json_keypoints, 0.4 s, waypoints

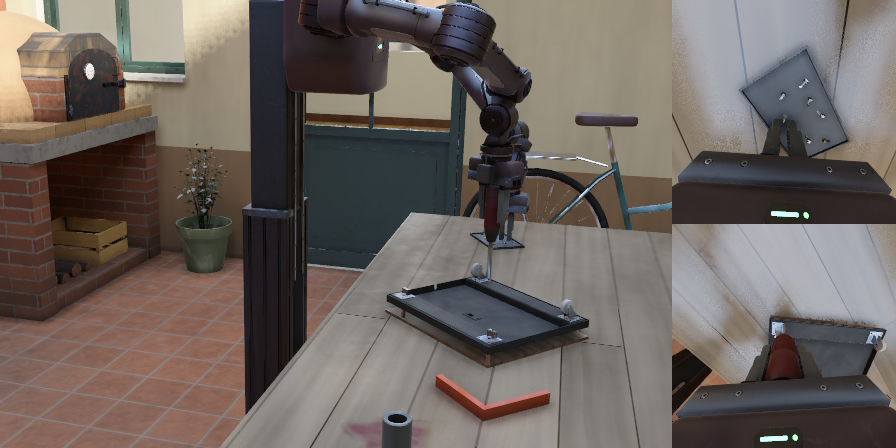R 405 -66 948, 0 0 -100, 85 -53 0, 35. L 411 404 775, 1 2 -100, -99 12 0, 9. Base. Camera 518 -1747 1367, -26 93 -26, 96 27 1
{"right": {"points": [404.6, -65.9, 1067.6, 381.1, -51.0, 947.7, 428.0, -80.6, 947.6]}, "left": {"points": [410.1, 401.4, 895.2, 396.6, 405.6, 775.1, 425.5, 402.1, 775.3]}, "base": [0.0, 0.0, 0.000]}

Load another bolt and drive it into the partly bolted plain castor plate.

{"right": {"points": [404.8, -65.9, 1061.8, 396.2, -60.4, 941.8, 413.4, -71.2, 941.8]}, "left": {"points": [408.9, 401.1, 893.2, 396.8, 405.2, 773.1, 423.8, 401.9, 773.4]}}
